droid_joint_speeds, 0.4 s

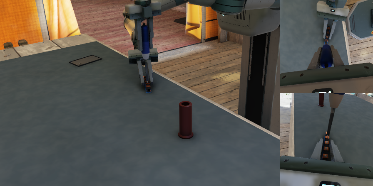R joints 63 43 -84 113 -122 29 11, 609 -1 22, 35 77 -53, 91 -42 0, 26. L joints 97 17 -83 89 -84 98 -24, 623 25 187, 0 -1 -100, -99 12 0, 33. Torso joints 587. Base. Camera 1254 1118 573, -43 -80 -42, -86 50 -6

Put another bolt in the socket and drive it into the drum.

[0.00, 0.00, 0.00, 0.00, 0.00, 0.00, 0.00, 0.80, -0.01, 0.00, 0.00, 0.01, -0.01, -0.01, 0.00, 0.82, 0.000, 0.000, 0.000, 0.000]
